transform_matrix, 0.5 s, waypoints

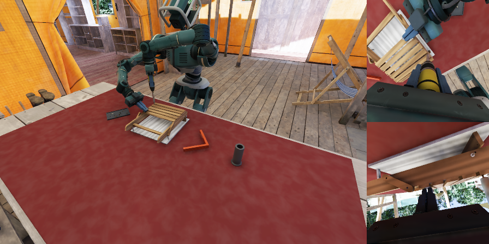R 517 47 95, 0 87 -49, -100 0 0, 2. L 411 21 220, 1 0 -100, -71 -70 -1, 34. Base. Camera 1087 734 598, -67 -48 -57, -57 82 -2
right matrix: -0.004 -1.000 0.000 0.517 -0.491 0.002 0.871 0.047 -0.871 0.004 -0.491 0.095; gripper: 0.002
left matrix: 0.703 -0.711 0.008 0.411 -0.711 -0.703 0.001 0.021 0.005 -0.006 -1.000 0.220; gripper: 0.034
base: 0.000 0.000 0.000

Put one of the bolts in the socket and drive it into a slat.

right matrix: -0.004 -1.000 0.001 0.517 -0.501 0.002 0.866 0.046 -0.866 0.003 -0.501 0.091; gripper: 0.004
left matrix: 0.703 -0.711 0.001 0.412 -0.711 -0.703 -0.002 0.019 0.002 0.001 -1.000 0.236; gripper: 0.000
